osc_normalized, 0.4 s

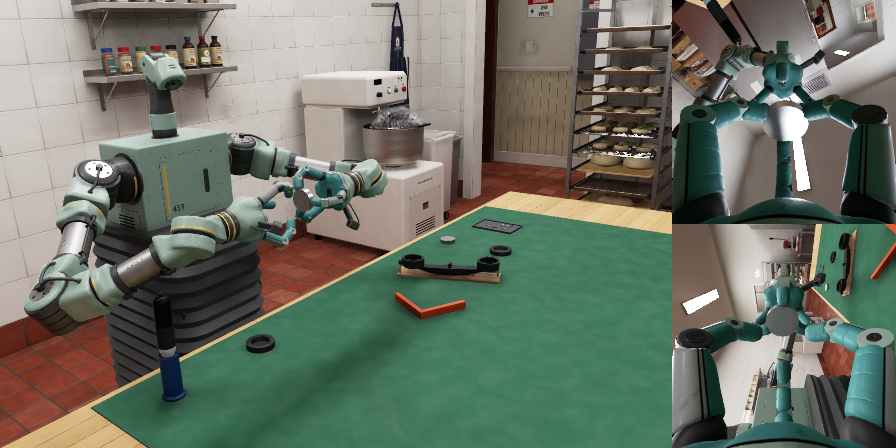R 482 -44 342, 0 100 0, -50 0 -87, 52, tips 0 -34 135, 29 17 135, -29 17 135. L 484 4 342, 0 -100 0, 100 0 0, 43, tips 0 31 133, 24 -14 132, -26 -15 133. Base. Camera 1329 -884 671, -62 73 -30, 77 63 -5

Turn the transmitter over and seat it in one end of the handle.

[0.004, 0.163, -0.003, 0.000, 0.000, 0.000, 0.27, 0.000, 0.000, 0.000, 0.000, 0.000, 0.000, 0.000, 0.000, 0.000, -0.007, 0.000, -0.002, 0.000, 0.006, -0.001, 0.60, 0.000, 0.000, 0.000, 0.000, 0.000, 0.000, 0.000, 0.000, 0.000, 0.000, 0.000, 0.000]
